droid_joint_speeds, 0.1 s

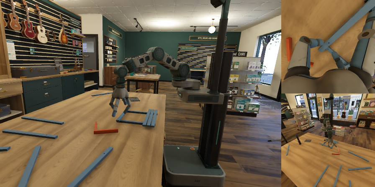R joints -34 3 58 64 0 58 -140, 628 353 70, 0 0 -100, -99 16 0, 46, tips 0 -32 158, 124 0 138, 0 32 158, -124 0 138. Torso joints 594. Base. Camera 474 1295 398, 2 -98 -21, -100 -3 4

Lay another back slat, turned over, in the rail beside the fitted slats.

[0.00, -0.01, 0.03, -0.01, 0.00, -0.02, 0.01, 0.71, 0.000, 0.000, 0.000, 0.000, 0.000, 0.000, 0.000, 0.000, 0.000, 0.000, 0.000, 0.000, 0.000, 0.000, 0.000, 0.00]
